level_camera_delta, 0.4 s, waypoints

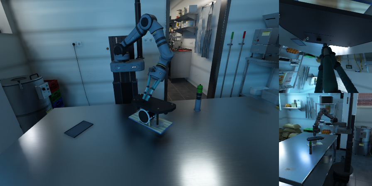R 24 342 758, -47 80 -37, 86 51 0, 12. Base. Camera 512, -2 37 93, 100 5 0

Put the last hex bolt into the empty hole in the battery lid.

R491494506480448546495
